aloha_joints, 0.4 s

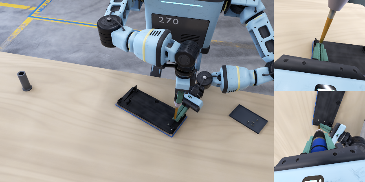R joints 108 3 -86 81 -94 93 -16, 477 55 211, 0 0 -100, -100 -7 0, 35. L joints 68 40 -92 118 -15 -53 -100, 465 61 57, 76 -43 -49, -50 -87 0, 2. Torso joints 446. Base. Camera 1185 43 959, -67 -15 -72, -23 97 1
[1.188, 0.703, -1.611, 2.058, -0.264, -0.919, -1.746, 0.02, 1.888, 0.051, -1.498, 1.421, -1.647, 1.631, -0.277, 0.32, 0.446, 0.000, 0.000, 0.000]

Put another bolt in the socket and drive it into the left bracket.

[1.185, 0.705, -1.609, 2.061, -0.273, -0.917, -1.744, 0.03, 1.888, 0.059, -1.497, 1.437, -1.648, 1.630, -0.270, 0.23, 0.447, 0.000, 0.000, 0.000]
